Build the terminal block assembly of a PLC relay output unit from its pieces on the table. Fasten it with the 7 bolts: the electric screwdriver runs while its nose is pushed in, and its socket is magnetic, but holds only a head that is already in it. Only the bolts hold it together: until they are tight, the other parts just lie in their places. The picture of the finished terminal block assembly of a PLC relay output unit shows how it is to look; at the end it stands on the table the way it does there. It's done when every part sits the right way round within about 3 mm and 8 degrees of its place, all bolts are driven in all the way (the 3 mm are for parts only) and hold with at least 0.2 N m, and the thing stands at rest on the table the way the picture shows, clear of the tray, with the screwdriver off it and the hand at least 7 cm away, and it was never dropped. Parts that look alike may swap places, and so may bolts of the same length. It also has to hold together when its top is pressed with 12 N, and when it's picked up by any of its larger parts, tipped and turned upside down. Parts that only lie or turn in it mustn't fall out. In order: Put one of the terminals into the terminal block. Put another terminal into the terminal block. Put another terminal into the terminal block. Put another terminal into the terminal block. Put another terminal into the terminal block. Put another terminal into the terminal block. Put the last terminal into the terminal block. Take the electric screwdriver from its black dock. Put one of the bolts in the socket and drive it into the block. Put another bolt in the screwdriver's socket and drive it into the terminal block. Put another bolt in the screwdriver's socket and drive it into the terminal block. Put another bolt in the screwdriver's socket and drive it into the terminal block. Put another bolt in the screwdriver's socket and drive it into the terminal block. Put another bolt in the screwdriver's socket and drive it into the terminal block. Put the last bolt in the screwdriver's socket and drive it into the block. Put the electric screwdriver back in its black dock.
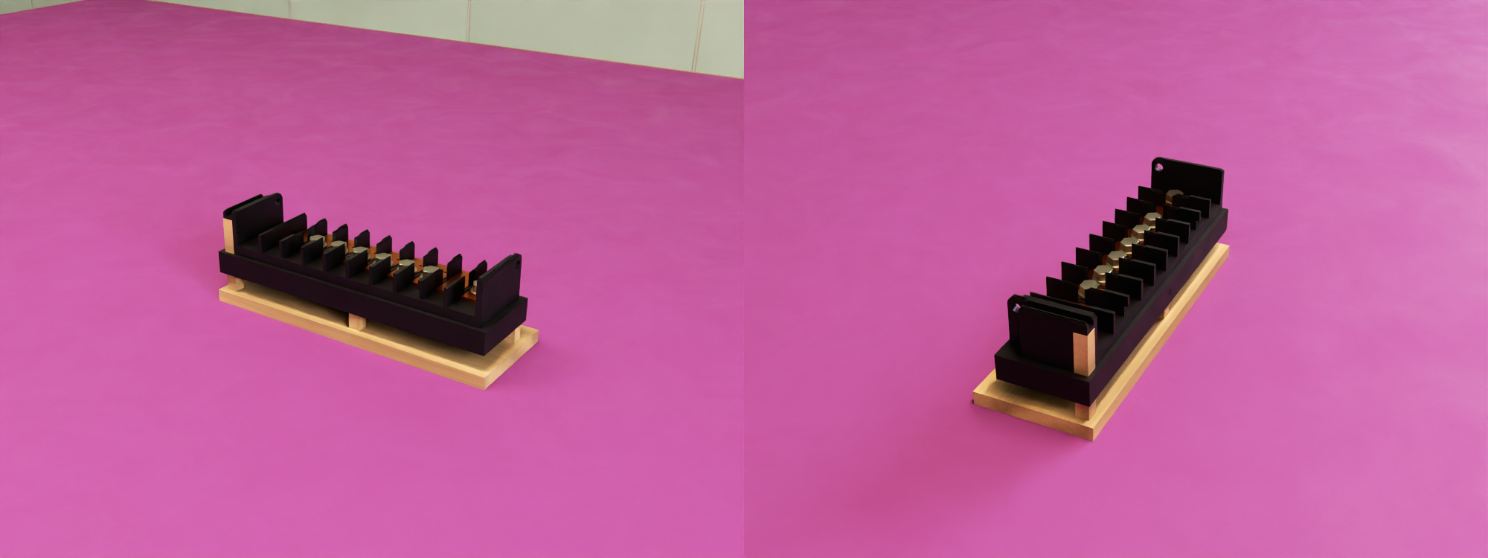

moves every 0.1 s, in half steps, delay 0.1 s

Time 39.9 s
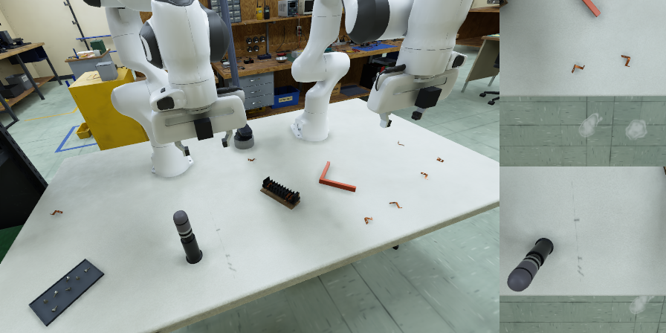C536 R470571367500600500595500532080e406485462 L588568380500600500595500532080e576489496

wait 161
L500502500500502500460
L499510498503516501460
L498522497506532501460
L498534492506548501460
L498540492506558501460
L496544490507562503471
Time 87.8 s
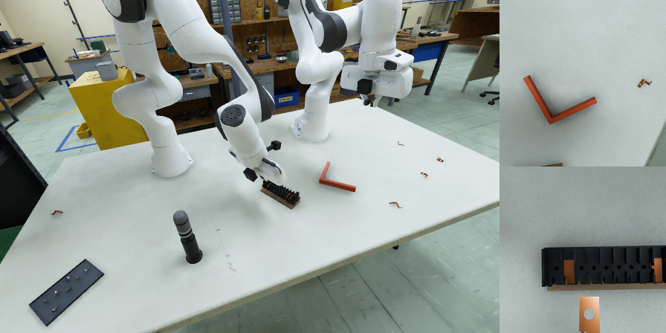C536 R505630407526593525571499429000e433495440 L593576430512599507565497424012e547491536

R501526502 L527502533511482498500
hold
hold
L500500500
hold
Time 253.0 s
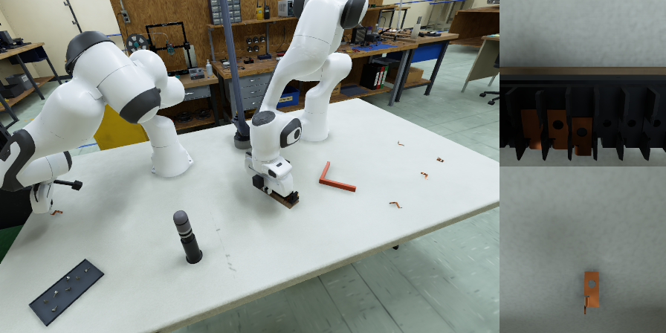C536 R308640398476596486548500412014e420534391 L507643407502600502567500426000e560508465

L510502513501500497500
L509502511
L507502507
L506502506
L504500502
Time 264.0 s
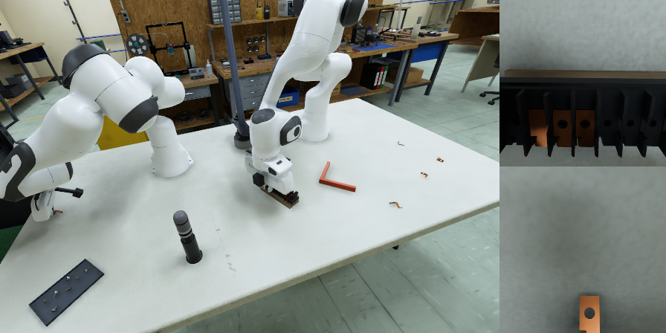C536 R306647397475596487545500411000e417539388 L508642408503600502567500426000e560507466

hold
hold
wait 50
R500502500e470466509
Re440432521
Re424422528
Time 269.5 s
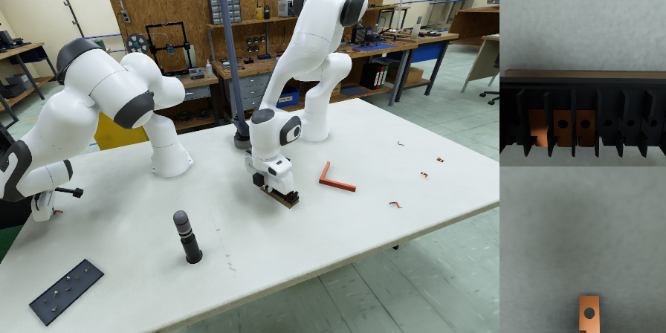C536 R306647397474596488546501411000e411532390 L508642408503600502567500426000e560507466

R500500500e425430535
Re424440537
R500502500e425448539 L500500500
Re429456541
Re434462541
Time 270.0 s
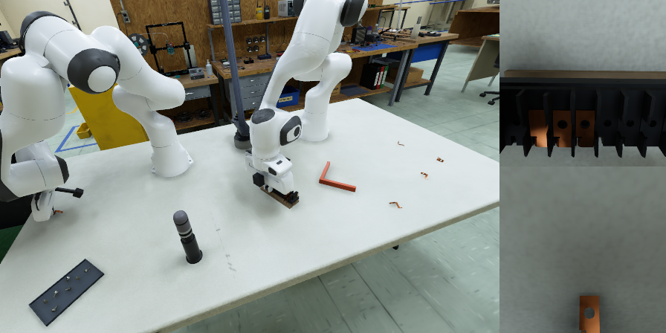C536 R306647397474596488545501411000e392517399 L508642408503600502567500426000e560507466

Re436470542
Re440476539
R500500500e446482538
hold
hold
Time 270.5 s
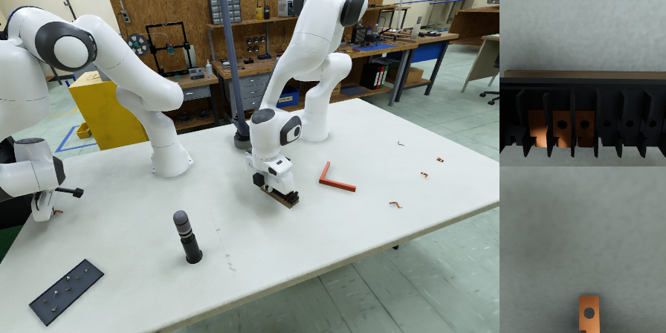C536 R306647397474596488545501411000e378511408 L508642408503600502567500426000e560507466

hold
hold
hold
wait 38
R500496500 L500498500
R501472497 L500490500
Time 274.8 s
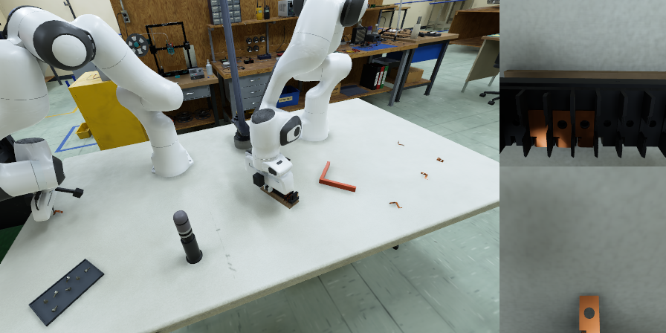C536 R306647397475596488545500411000e378511409 L508642408503600502567500426000e560507466

R503444493 L500480500
R517424478498498497500 L502468499
R534422463497498495500 L504462500501502502514
R546422448494496494500 L514460496503510501513
R551428442494496494500 L526464493504518500500
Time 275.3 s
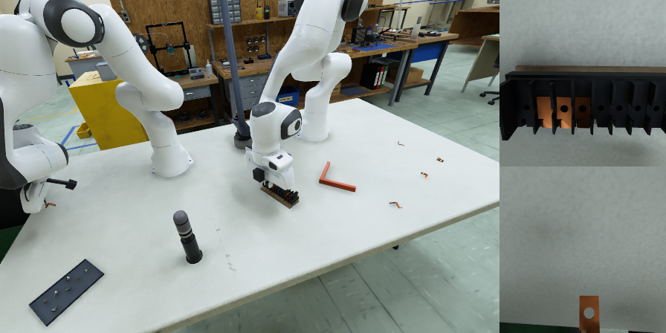C536 R311631391478596486546498411000e388497423 L508634408502600502566500425007e562503471

R553432441496496493500 L536470490505524497500
R554438443496496493500 L540478492505526497500
R544452457496498493500 L532486494504520500500
R532468471497498495500e491482555 L523492495504514500500
R522478479498498497500e475486555 L516496495503510498500
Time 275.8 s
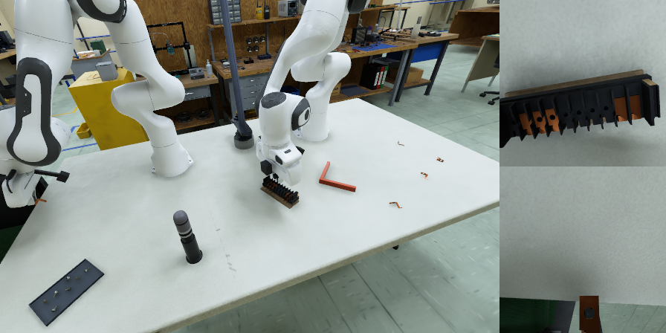C536 R324616378484597482548492413000e394489439 L517628406504600506550503413013e566500474

R523482481498498497500 L516496495502510499500
R523480481497498495500e452494567 L516494495502510499500
R527476479 L518492496503510501500
R542458465495496496500e476496564 L527490495504518500500
R562446452495494491500 L541490491506526499500
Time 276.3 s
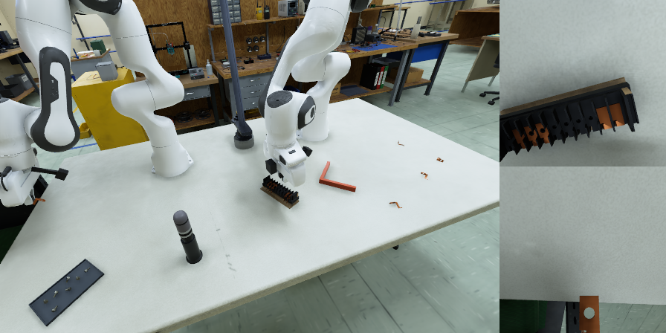C536 R331610372487597480548489413000e385488455 L522627404505600508540505409013e568499475

R573442448495494489500 L547488488507528500500
R579448449497496488500 L547490488507528500500
R584452450498496489500 L545490489506530501500
R588456453498496489500 L546492491507530500500
R591460458500494488500 L548494489508528502500
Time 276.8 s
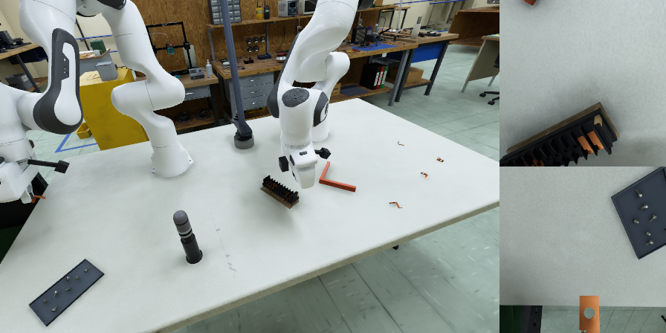C536 R351596359496597477550482415000e384487465 L534624402508599511513510401013e573498477

R595464463500494488500 L548496489508528502500
R599470467502494487500 L548496489508528502500
R600476471502494487500 L547496488508528502500
R602478475502496487500 L549498488507528503500
R604480478503496489500 L548498489508528505500
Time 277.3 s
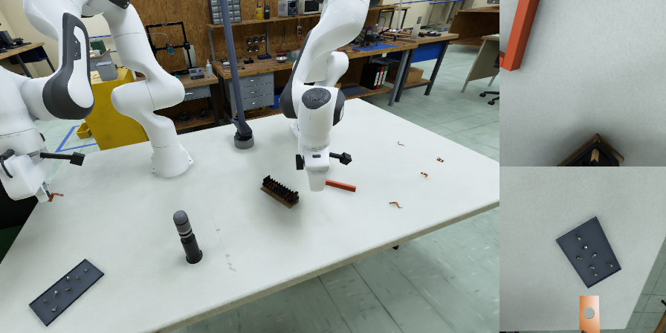C536 R377588349507597478552478417000e385487465 L546623398510598517486518403013e578498476

R604486483504494488500e502500487 L548498489508528505500
R605490487505494490500 L547500488509528504500
R605492494505494490500 L548502487509528504500
R605496499505494490500 L548502487508528505500
R604498504506496491500 L548502489509528506500
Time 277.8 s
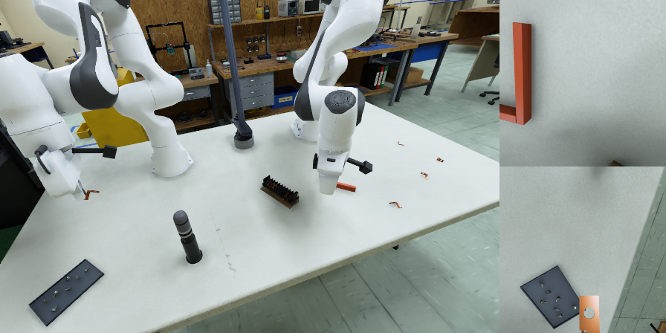C536 R405585346517597483553476419000e387487461 L559623395510597522459524412013e583500474

R607500509506496491500 L549504488509528506500
R607502514506494491500 L549506488509528506500
R606506519507494493500 L548504489507528507500
R603508526509494495500 L548504489507528507500
R600512532509494495500 L549504488510526508500
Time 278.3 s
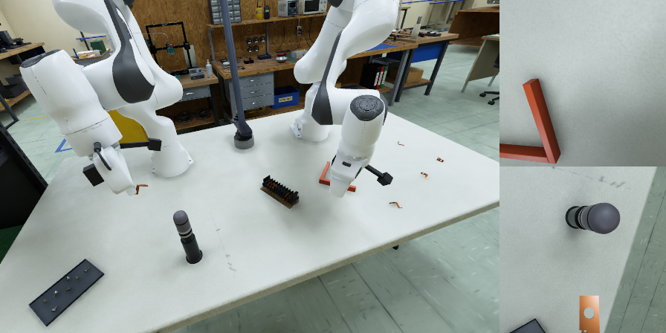C536 R434586349524597490555478419000e393486457 L572624392510596526435526428013e589503472

R598516536510494494500e517500482 L549506488510526508500
R597522539510494494500 L549508488508528509500
R594526543509496495500 L548510489508528509500
R590530548508496498500 L549510488508526509500
R587532550508494498500 L548510489509526511500
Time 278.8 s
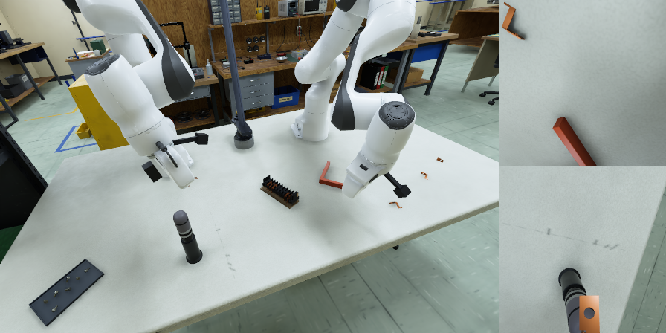C536 R460591360528596499557483420000e400486452 L585626389510594531417525450013e595507469

R585534554511494498500 L549512488507526512500
R581540556511496498500 L547514488507526512500
R578546558509496499500 L548516489507524512500
R571552562507494500500 L547518488507524512500
R566554565507494500500 L549518488507524512500
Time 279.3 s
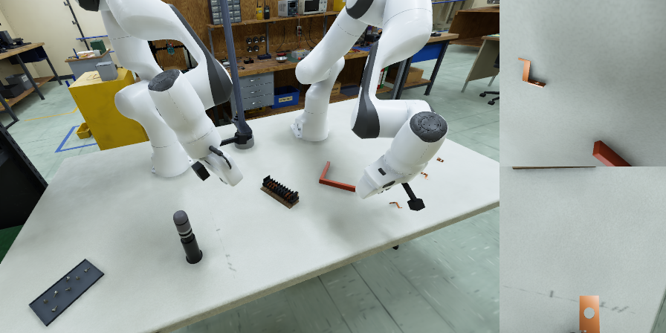C536 R482602375528596509561489421000e413487449 L598629386507593536405518474013e602514466

R561558565507496500500 L546520491507524512500
R559560565508496502500 L546520491507524512500
R556562564508496502500 L541520491506520510500
R553562564507496503500 L535518492505518509500
R552564565506494501500 L527520495502514508500
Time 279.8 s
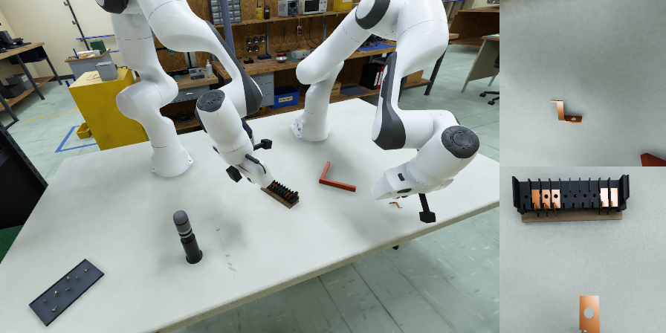C536 R499619394526595517564496424000e429492446 L611635383505591541400507498013e608522462

R549564561506496501500 L520522502503510505500
R538562550506496501500 L511522507
R525556534e555528497 L504522507500502500500
R512550516503500501500 L502518508
R505542504 L500516507
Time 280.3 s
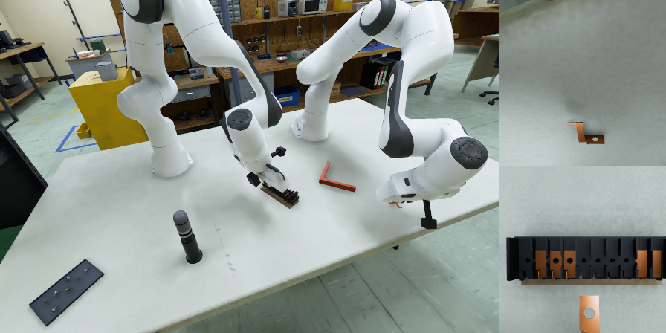C536 R508634405524595521567500425000e444499445 L614640384505591542400504503013e610525461

R499524498 L499508503
R500508500
hold
hold
hold
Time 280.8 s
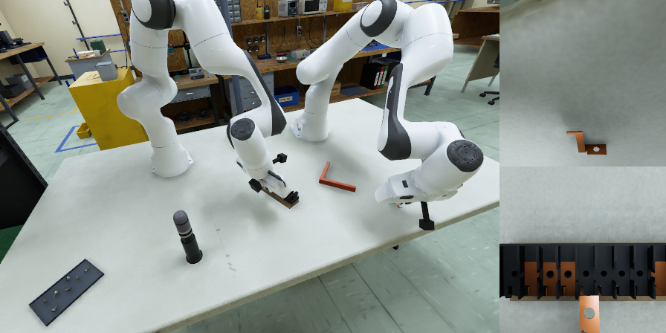C536 R508638405524595522566500425000e446501444 L614642385505591542400504503013e611525461

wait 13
R500504500
R501508502498500501500
R501512502497500502500
R502512503
R499512503499500503500
R501512502
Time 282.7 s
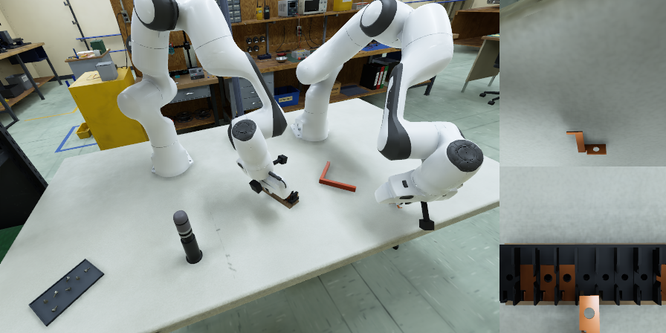C536 R509641405522595520566500425000e448502444 L614642385505591542400504503013e611525461

R501512502
R501512502
R501512502502500496500
R502512503510500489500
R504510502514500484500
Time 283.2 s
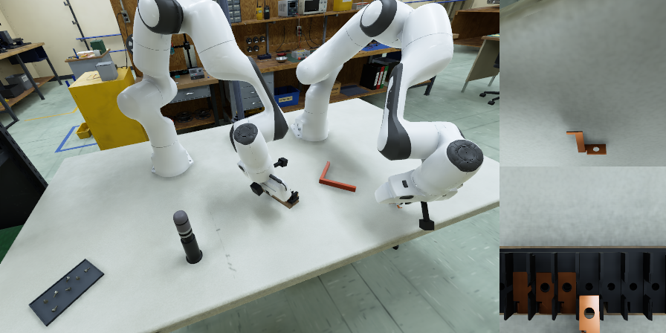C536 R509645406525594523567501425000e450504441 L614642385505591542400504503013e611525461

R504508502516500481500
R505508504516500481500
R505508504516502483500
R506506506514500484500
R504504502510500489500
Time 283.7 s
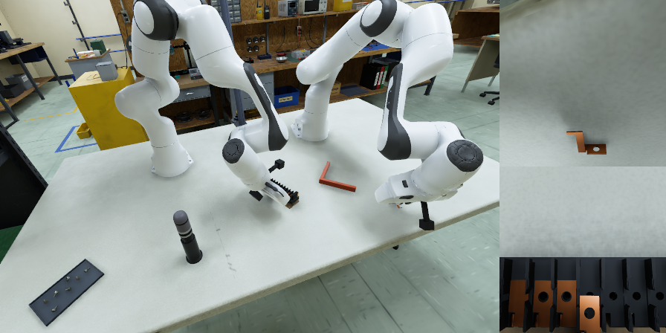C536 R510647407539586534566500425000e449507435 L614642385505591542400504503013e611525461

R501504502506500494500
R501502502503500498500
L501500502
hold
hold
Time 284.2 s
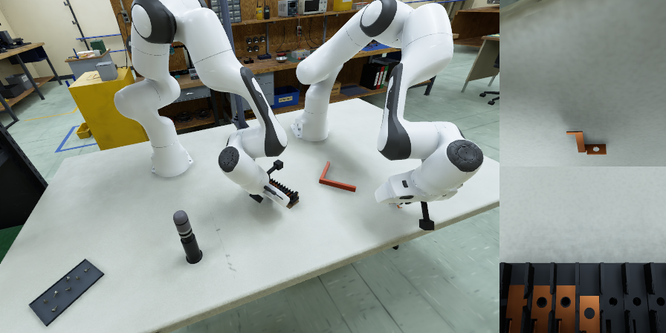C536 R511647407542583537566500425000e449507433 L614642385505591542400504503013e611525461

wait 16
R501500502
R501500502500500500514
R501500502500500500508
hold
hold
hold
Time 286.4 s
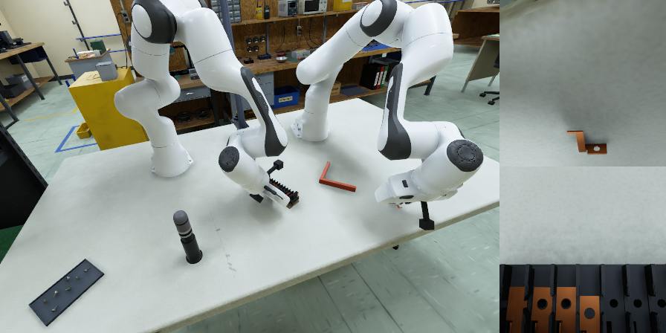C536 R511647408542583537566500425006e449507433 L614642385505591542400504503013e611525461

R494496494498500501500
R488494488496500505500
R488492488486500516500
R494492494476500529500
R501490497468500536500
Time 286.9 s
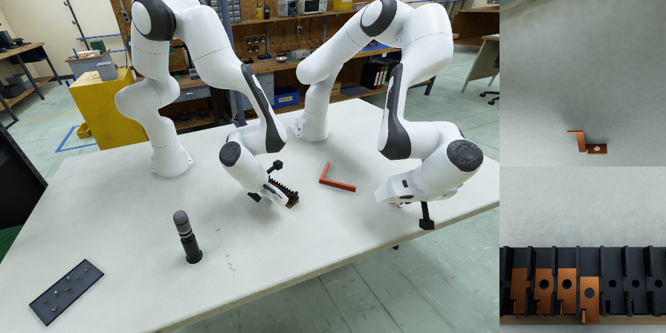C536 R509646406532590529566501425006e449505437 L614642385505591542400504503013e611525461

R501490494463500539500
R502490496465498535500
R503492498472498527500
R502494499479500520500
R502496499487500513494
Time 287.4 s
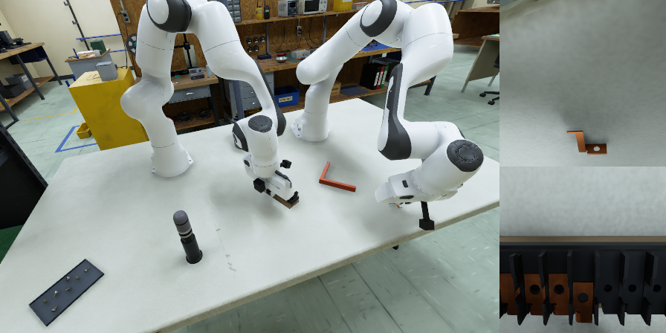C536 R509643405505600505566501425006e453505451 L614642385505591542400504503013e611525461

R502498499491500505500
R499500498
hold
hold
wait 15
R503500505
